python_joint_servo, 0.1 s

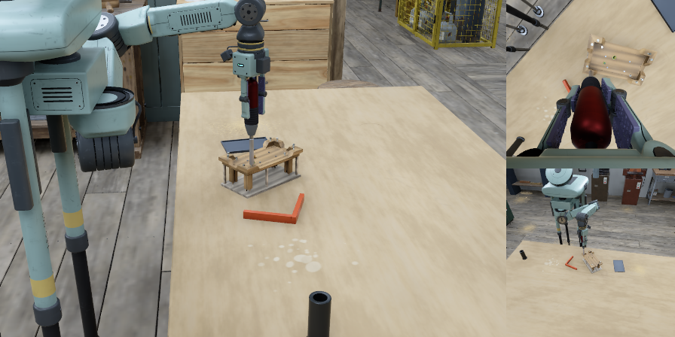R joints -104 112 73 108 64 98 -152, 535 303 242, 0 0 -100, 61 80 0, 35. Torso joints 618. Base. Camera 477 -1224 760, 4 91 -41, 100 -4 0
arm.servo_j([-1.808, 1.948, 1.272, 1.881, 1.117, 1.719, -2.656])
arm.gripper.move(0.035)
torso.move(0.618)
base.move(0.000, 0.000, 0.000)

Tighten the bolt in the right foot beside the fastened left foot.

arm.servo_j([-1.809, 1.944, 1.274, 1.884, 1.118, 1.716, -2.656])
arm.gripper.move(0.000)
